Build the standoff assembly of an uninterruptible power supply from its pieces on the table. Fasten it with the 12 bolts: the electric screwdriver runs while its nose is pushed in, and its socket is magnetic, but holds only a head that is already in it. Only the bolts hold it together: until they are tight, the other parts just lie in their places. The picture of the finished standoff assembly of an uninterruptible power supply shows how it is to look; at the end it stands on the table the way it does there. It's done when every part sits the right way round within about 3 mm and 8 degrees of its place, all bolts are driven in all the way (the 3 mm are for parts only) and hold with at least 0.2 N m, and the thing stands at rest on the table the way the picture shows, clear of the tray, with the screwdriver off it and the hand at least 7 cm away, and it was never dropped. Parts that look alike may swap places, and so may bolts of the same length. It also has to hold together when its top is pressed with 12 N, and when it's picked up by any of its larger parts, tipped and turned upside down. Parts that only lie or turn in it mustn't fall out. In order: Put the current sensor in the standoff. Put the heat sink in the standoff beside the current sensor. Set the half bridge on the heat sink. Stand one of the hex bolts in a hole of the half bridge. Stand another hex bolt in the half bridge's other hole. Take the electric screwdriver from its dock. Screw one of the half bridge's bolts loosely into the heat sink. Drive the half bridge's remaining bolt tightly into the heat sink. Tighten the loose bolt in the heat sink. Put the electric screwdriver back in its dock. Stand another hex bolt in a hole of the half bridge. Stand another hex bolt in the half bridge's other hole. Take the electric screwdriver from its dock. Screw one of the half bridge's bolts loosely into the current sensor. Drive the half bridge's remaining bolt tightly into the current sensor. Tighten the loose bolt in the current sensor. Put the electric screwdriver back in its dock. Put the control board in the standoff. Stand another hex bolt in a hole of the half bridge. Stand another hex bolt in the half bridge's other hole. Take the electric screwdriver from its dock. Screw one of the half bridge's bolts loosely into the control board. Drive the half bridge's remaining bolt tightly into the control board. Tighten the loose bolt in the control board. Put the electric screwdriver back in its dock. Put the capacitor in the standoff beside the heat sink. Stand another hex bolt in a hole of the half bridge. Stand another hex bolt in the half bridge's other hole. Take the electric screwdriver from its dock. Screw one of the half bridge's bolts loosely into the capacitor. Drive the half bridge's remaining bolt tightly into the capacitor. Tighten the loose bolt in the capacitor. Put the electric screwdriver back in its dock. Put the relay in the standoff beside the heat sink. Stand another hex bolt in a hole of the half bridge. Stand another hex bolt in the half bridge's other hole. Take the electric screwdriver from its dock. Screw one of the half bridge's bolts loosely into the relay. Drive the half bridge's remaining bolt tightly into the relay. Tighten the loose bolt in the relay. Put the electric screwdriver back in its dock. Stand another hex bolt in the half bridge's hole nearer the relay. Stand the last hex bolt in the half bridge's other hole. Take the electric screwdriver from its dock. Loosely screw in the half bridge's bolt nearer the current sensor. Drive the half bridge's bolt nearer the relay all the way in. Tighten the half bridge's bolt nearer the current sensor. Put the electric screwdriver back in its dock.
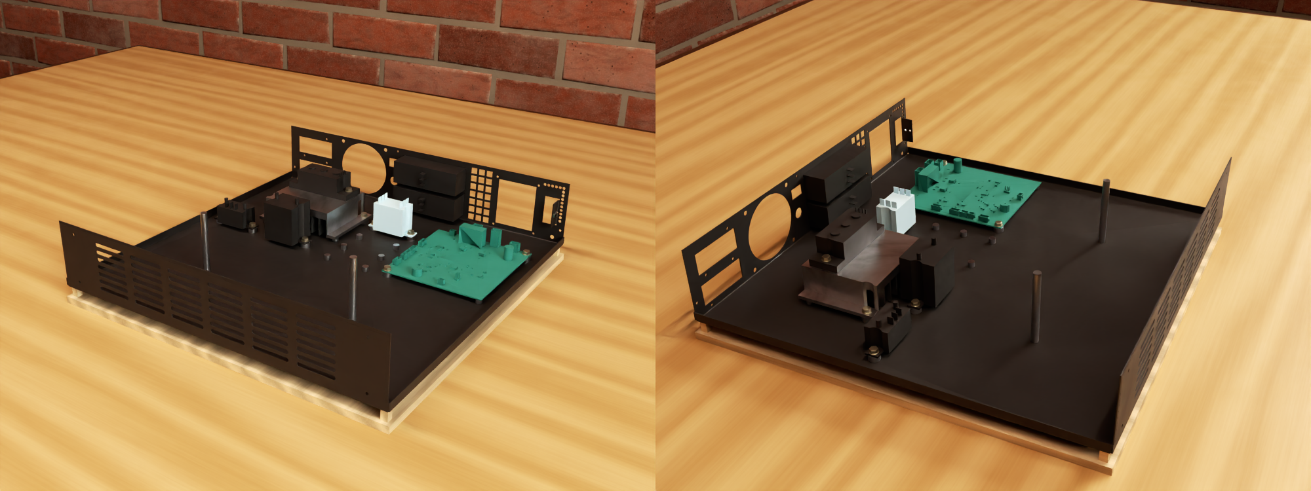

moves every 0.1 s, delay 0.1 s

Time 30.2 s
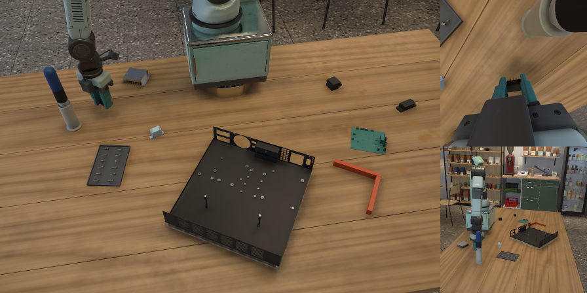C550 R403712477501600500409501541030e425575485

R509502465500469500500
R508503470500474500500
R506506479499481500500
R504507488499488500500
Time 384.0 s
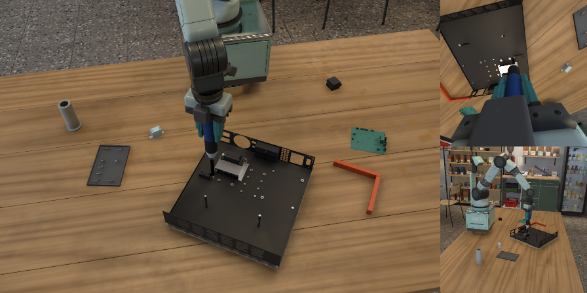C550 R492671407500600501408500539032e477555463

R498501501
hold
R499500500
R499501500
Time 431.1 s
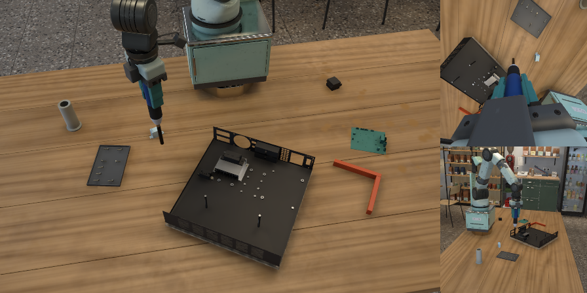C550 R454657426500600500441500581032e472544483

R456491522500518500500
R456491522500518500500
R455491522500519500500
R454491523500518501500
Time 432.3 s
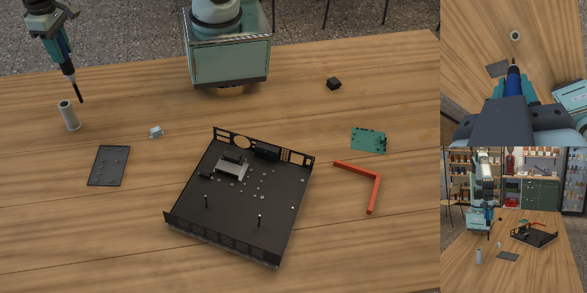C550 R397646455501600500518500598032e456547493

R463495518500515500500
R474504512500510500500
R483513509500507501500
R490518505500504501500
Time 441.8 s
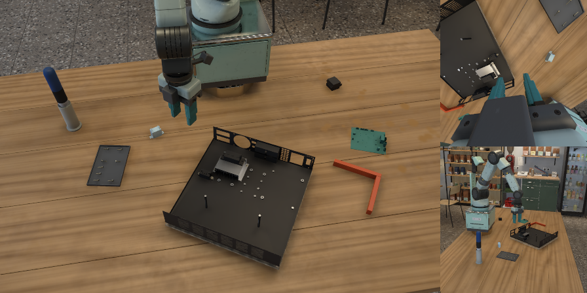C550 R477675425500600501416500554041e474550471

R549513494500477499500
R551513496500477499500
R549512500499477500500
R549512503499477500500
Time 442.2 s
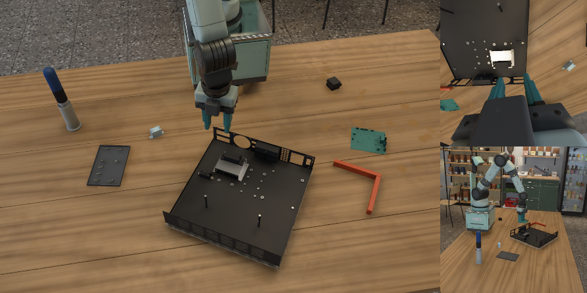C550 R499681422500600501402500521041e483553463

R549512505500478500500e522510486
R550511507500478500500
R550511509500478500500
R549511510500479499500
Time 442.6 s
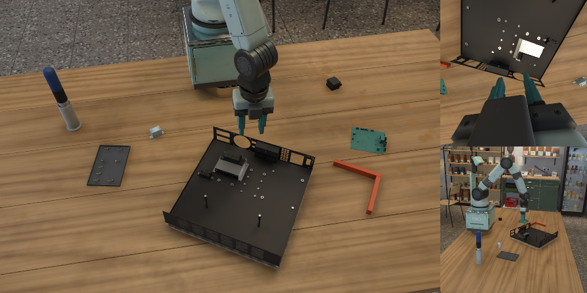C550 R520686424499600500401499486041e494558457

R549512510500479499500
R549511509500480500500
R549510510500481500500
R550510510500481500500
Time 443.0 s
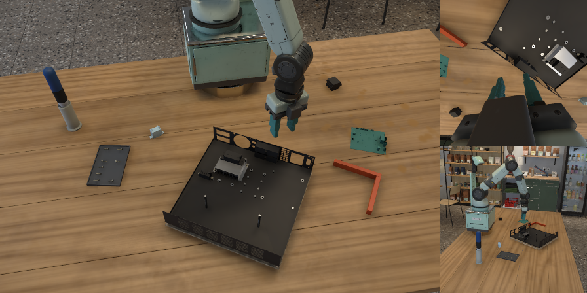C550 R542691428499600500410500456041e508563452

R549510510500482500500
R549509510500482499500e527518494
R548508510500483500500
R550508511500483500500
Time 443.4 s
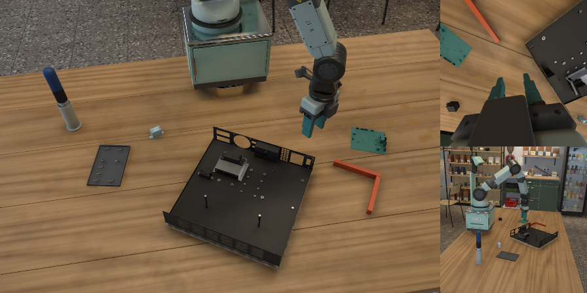C550 R564696433499600500426500432041e521570450

R549509511500484500500
R548508510500485499500e526522498
R549508510500486499500
R550508510499486500500
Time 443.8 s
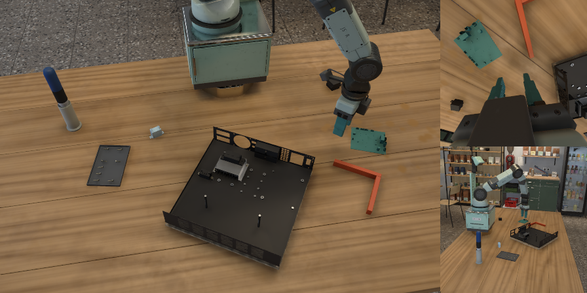C550 R586699438499600501445500416041e533579449

R550508511499485500500
R549508510500485499500
R541514508500487499500e524531502
R532522507500490500500
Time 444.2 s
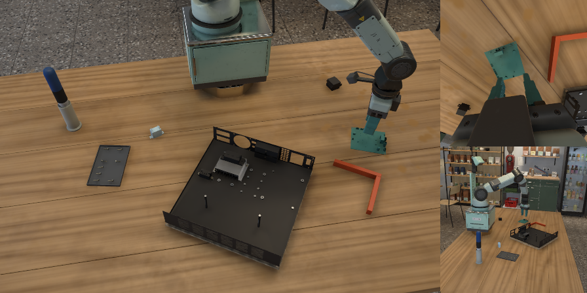C550 R607703442499600500465500406041e547591451

R518523504500495500500
R508520502
R501512500
hold
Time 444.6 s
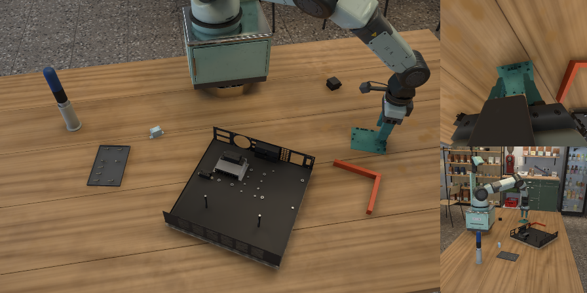C550 R617712444499600501475500403041e554603452

R500500500
R500500500
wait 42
R500500500500499500494
R500504500
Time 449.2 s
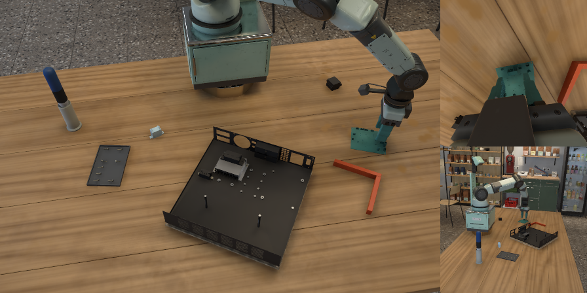C550 R617713444499600500474500403041e554603452

R500509500
R500511500
R501511500
R501510500
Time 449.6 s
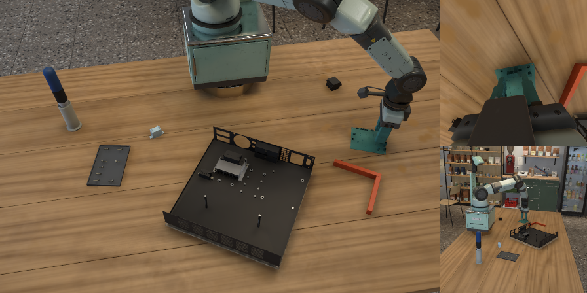C550 R617716444499600500475500403035e555605451

R500508500500500500493
R500505500
R500501500500500500493
hold
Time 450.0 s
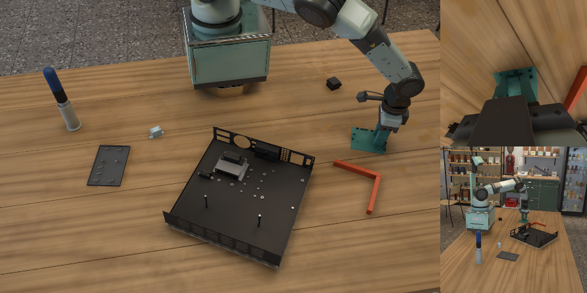C550 R617720444499600500475500403028e556608452

R500500500499500500493
hold
R500500500500500500493
hold
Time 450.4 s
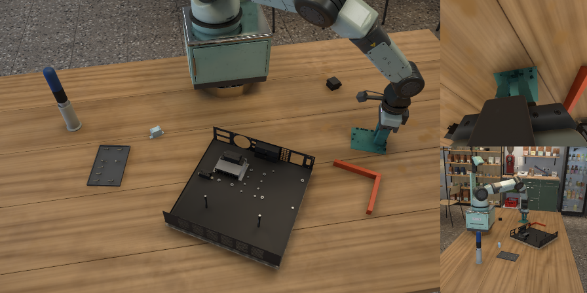C550 R617720444499600500475499403021e556608452

hold
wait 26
R500498500
R500494500
R498486499500499501500
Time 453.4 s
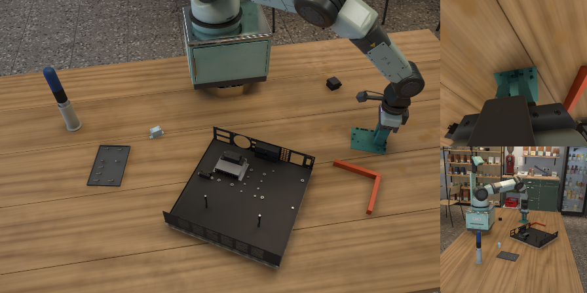C550 R617719444499600500475500403021e556607452

R492475497500496503500
R484467493500493508500
R471466486499487515500
R461471481500481519500e492489497
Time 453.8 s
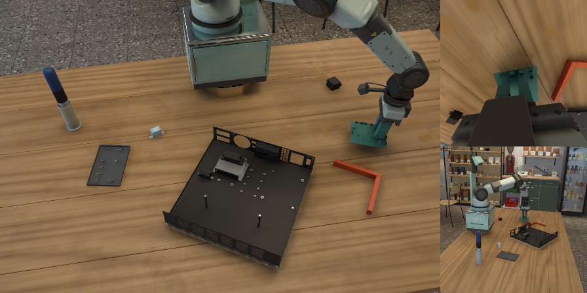C550 R613709442493600499481498402021e553600452

R456476478502479519500
R454482477503478516500
R453486476505477512500
R452490476507477509500
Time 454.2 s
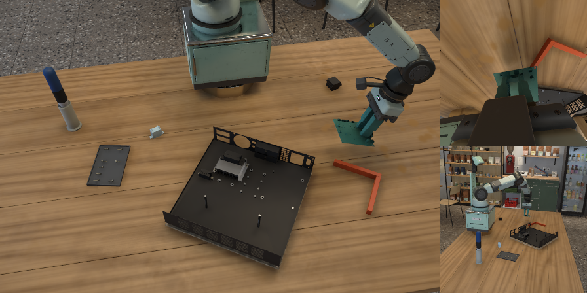C550 R595698433469595495512499401021e548595450

R452492476508477505500e466489483
R454495477508478503500
R453498476509477501500
R456502478509477498500
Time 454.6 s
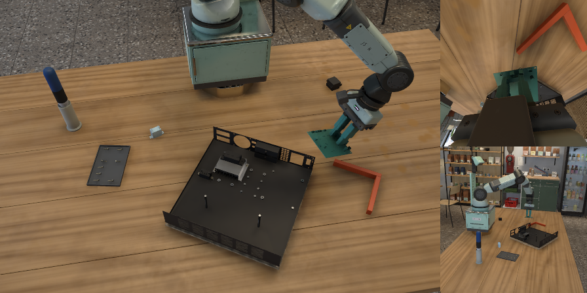C550 R574695423463593494545512412021e534590443

R457504477509477494500
R458508477509477491500
R459514477508477486500e437502485
R464519479507479482500
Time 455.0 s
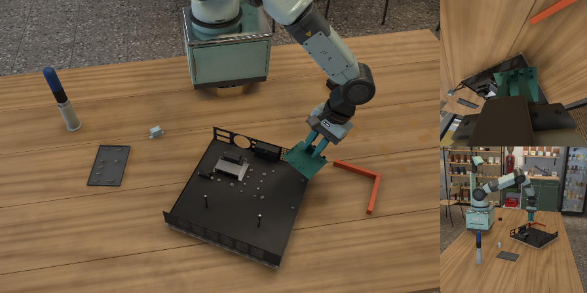C550 R554697413472596495574518435021e514586437

R472523484505483483500
R480524488503488487500
R489523494501493493500
R496518497500498497500
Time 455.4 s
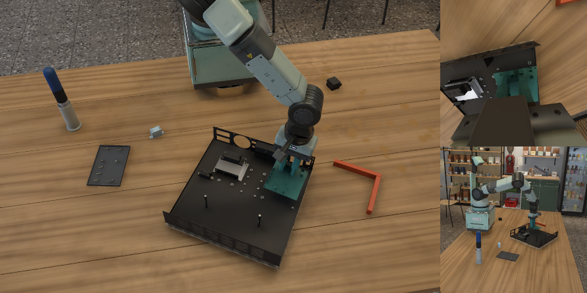C550 R542706405496600499591503458021e490592432

hold
R500502500500500500500
hold
hold
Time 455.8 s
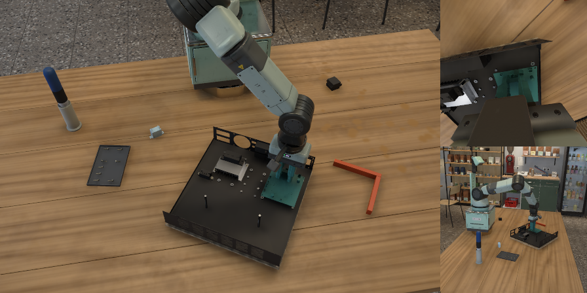C550 R541711405499600499592501460021e488596431

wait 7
R500501501
R500503501
R500505501
R500505501
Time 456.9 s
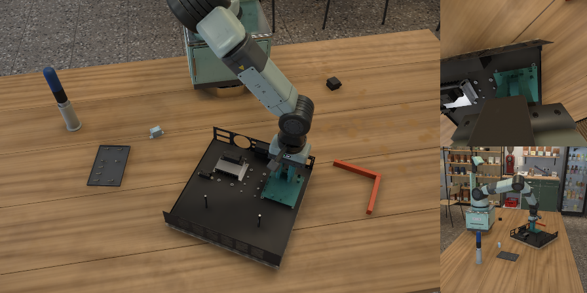C550 R541712405499600499592501460021e489596431

R501505501
R501504501
R500504500
R500504500
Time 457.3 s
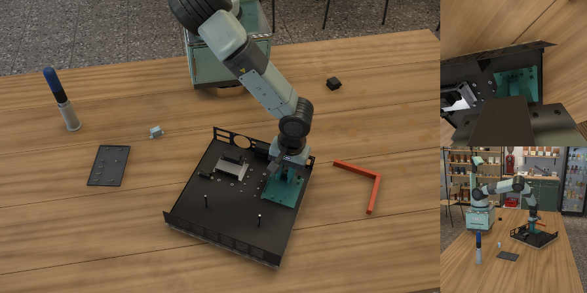C550 R541714405499600499592501460021e489597430

R501504500
R501504500
R500500500
hold
R500500500
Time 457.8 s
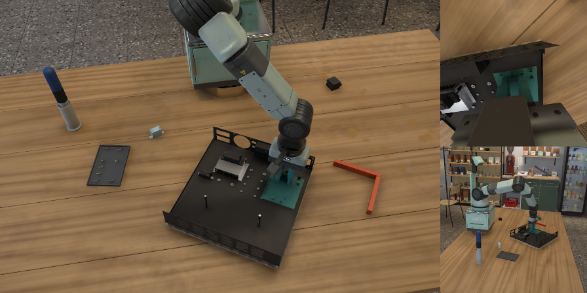C550 R541715405499600499592501460021e490598430

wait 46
R500500500500500499514
R500500500500499499511
hold
hold
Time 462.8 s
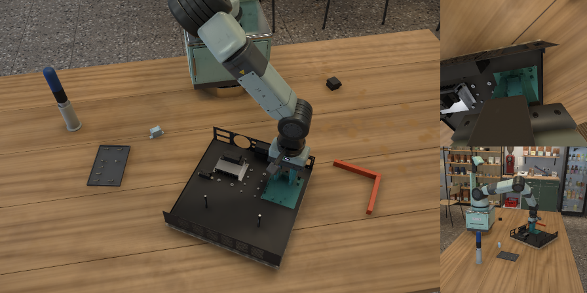C550 R541715405500600499592500461032e489598430

R500498500
R500493501
R496486501500504501500
R489478501500510502500
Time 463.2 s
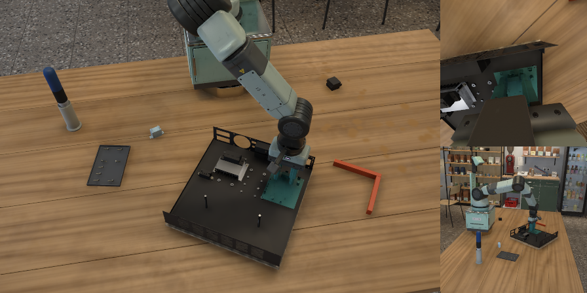C550 R541714405500600499592500461032e489597431

R480478501500518504493
R471486502500527506500
R465492503499533507500
R463494503498535507500
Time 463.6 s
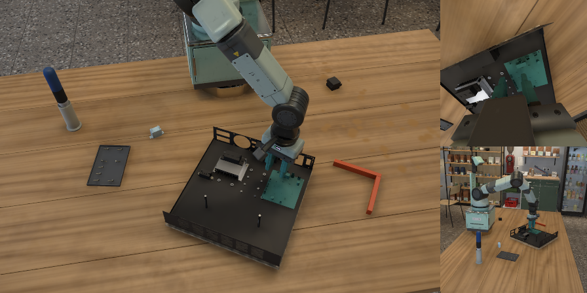C550 R533706406494600500578505438031e487588434

R463496503497534507493e498486508
R463497504496534507500
R463497503495535508493
R464497503494534508500
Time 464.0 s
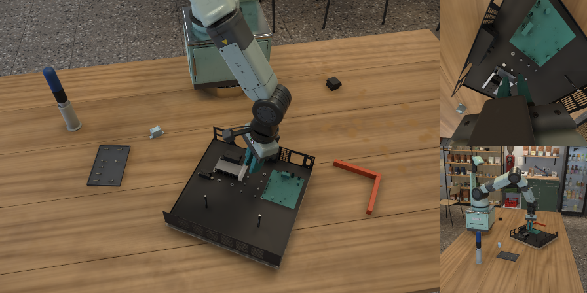C550 R516704408484599501535506406018e487581438

R464498503493533508500
R463499503493534508500e502493504
R465499502492534507500
R464498502490533508500
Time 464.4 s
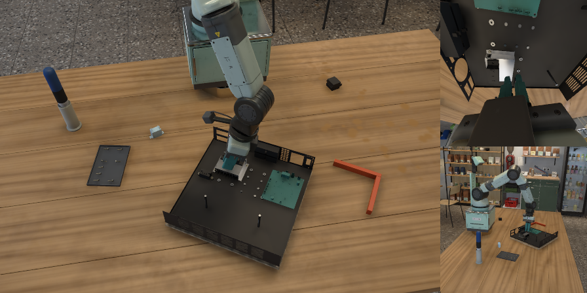C550 R500703409473596502483497402011e488576440

R463499503489533508500
R463499503489533508500
R462499502488533508500e504500500
R462500502487532509500
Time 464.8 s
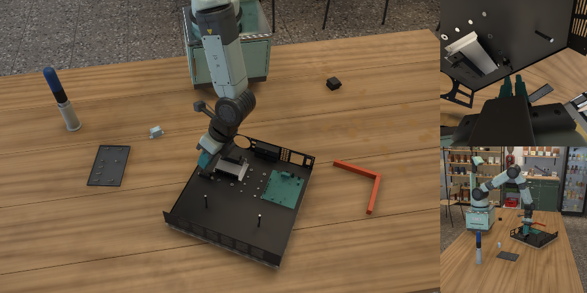C550 R484702410463593503439478424011e491574442

R463500503486532509500
R465500503485531508500
R463500503484531509500
R463500503484530509500
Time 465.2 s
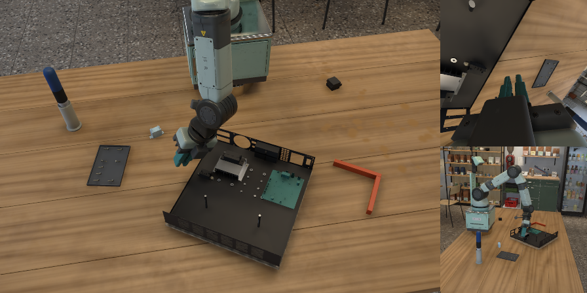C550 R467702411453588504416457468011e494575441

R463501502483531509500e507509495
R464501503482529509500
R463501503481529509500
R464501503480528509500
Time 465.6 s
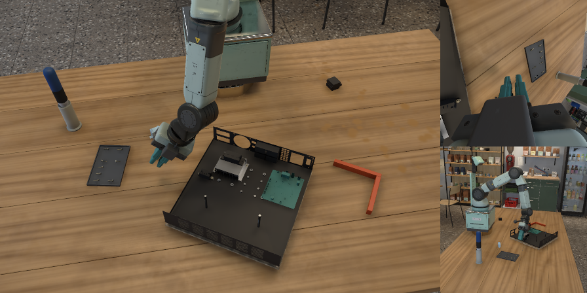C550 R451702412444583506420444520011e498579439

R464501503479528509500
R463502503479527510500
R463503503478527510500e510524490
R464503502477526510500
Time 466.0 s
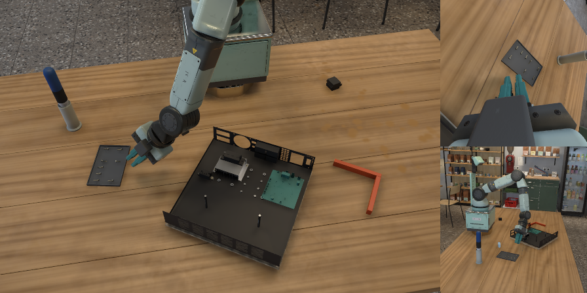C550 R435703414435576507446448566011e503587435

R464504502477525509500
R465505502476524509500
R466505502476523510500
R468505502478520509500
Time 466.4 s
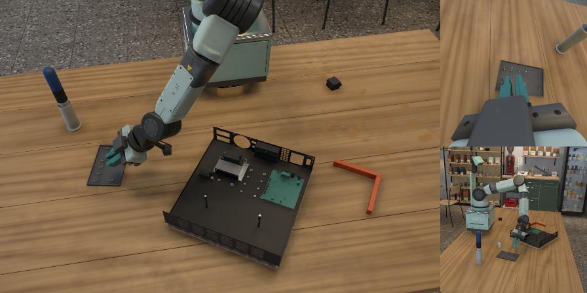C550 R419705415428569508484473595011e506599430

R475508502483515507500
R485512501489509504500
R494511500494504502500
hold
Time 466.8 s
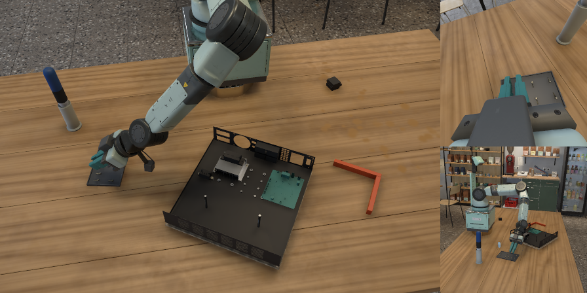C550 R408709415423563508509498600011e507612428

R500501500
hold
hold
R500500500
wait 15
R500501500
R500503500
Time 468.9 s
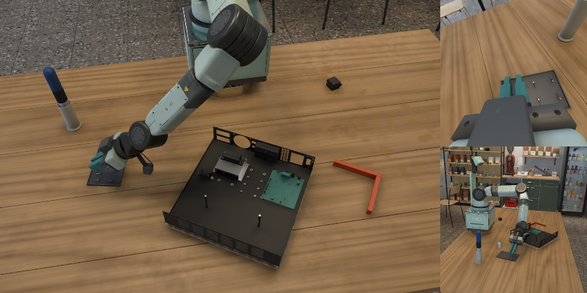C550 R408710415423563508510500600011e508615427

R500504500
R500504500500501500500
R500505500
R500505501
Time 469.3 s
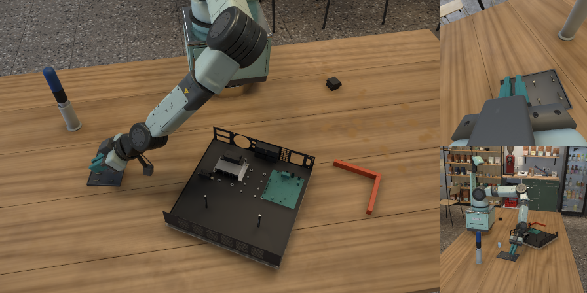C550 R408712415423563508510500599011e507616427

R500504501
R500504500
R501504500
R501505500
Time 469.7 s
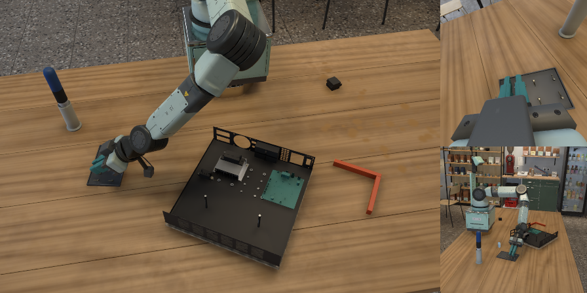C550 R408714416423563508511500599011e507618427

R500505499
R500505499
R500505500
R500506501
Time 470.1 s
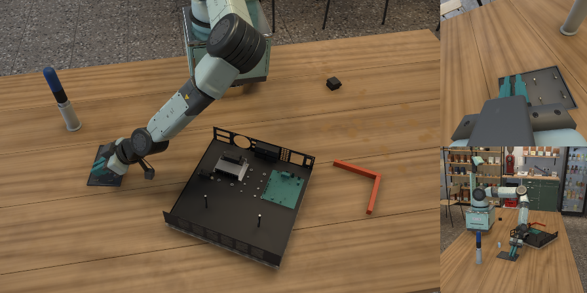C550 R408716415423563508511500599011e507620427

R500506500
R500505500
R500504500
R500500500
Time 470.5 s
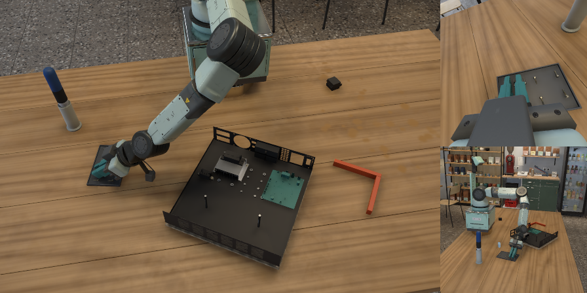C550 R408718416422563508511500599011e507622427

hold
hold
hold
hold
hold
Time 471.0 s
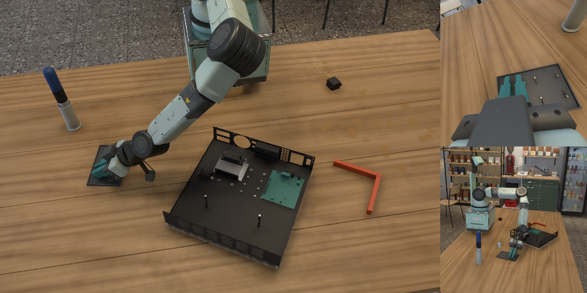C550 R408718416423563508511500599011e507622427

R500500500500500500497
hold
hold
R500500500500500500497
hold
